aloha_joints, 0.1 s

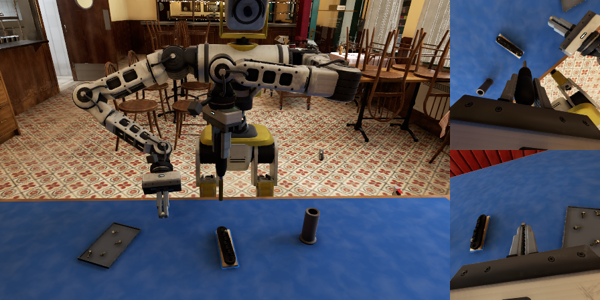R joints 31 70 -89 127 -36 -54 -74, 382 -238 76, 86 13 -50, 14 -99 -2, 4. L joints 90 1 -83 92 91 -97 -149, 363 -78 263, 0 0 -100, -86 -50 0, 31. Torso joints 439. Base. Camera 1024 -98 588, -90 4 -44, 4 100 2
[1.579, 0.023, -1.453, 1.609, 1.583, -1.687, -2.599, 0.28, 0.538, 1.220, -1.561, 2.209, -0.629, -0.940, -1.296, 0.03, 0.439, 0.000, 0.000, 0.000]

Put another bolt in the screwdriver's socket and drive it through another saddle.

[1.581, 0.023, -1.452, 1.609, 1.584, -1.689, -2.598, 0.00, 0.484, 1.192, -1.594, 2.140, -1.013, -0.841, -1.134, 0.05, 0.439, 0.000, 0.000, 0.000]
